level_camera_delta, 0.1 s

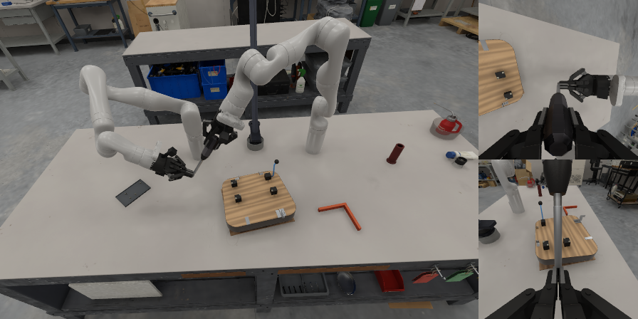R -246 703 636, 82 56 2, 2 0 -100, 2. L -124 546 640, -52 86 -4, -86 -52 -2, 31. Camera 929, -3 71 71, 100 5 0

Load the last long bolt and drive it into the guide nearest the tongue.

R501500500500500500514 L499500500500500500489
